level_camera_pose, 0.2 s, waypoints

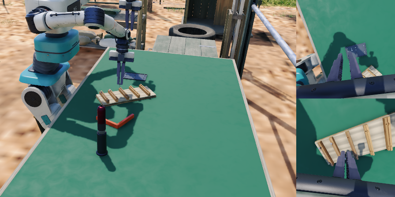R -108 745 1566, -3 98 -21, 100 3 -4, 6. L -82 552 1941, 0 100 0, 98 0 -22, 18. Base. Camera 1598, 3 47 88, 100 -6 0
R473686641497598479600503496006 L480638735500600500598500478018 B500500500

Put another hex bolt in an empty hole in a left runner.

R470687634496594466600503496000
